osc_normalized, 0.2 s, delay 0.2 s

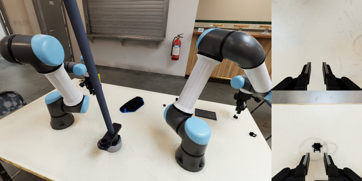R 535 -735 74, 0 -1 -100, -100 0 0, 32. L 340 355 109, 2 -1 -100, 24 97 0, 26. Camera -506 -309 682, 83 28 -48, 33 -94 1

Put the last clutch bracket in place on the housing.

[0.000, 0.000, 0.000, 0.000, 0.000, 0.000, 0.25, -0.024, 0.297, 0.031, 0.008, 0.011, -0.051, 0.38]
